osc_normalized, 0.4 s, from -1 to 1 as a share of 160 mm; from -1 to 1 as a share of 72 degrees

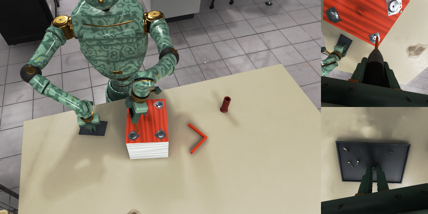R 475 -148 15, 0 0 -100, -13 99 0, 11. L 638 117 365, 7 -29 -96, 97 25 0, 36. Base. Camera 1204 206 1219, -58 3 -82, 7 100 -2

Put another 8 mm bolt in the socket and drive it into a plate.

[0.016, 0.001, -0.003, 0.000, 0.000, 0.000, 0.80, 0.000, 0.000, 0.000, 0.000, 0.000, 0.000, 0.52, 0.000, 0.000, 0.000]
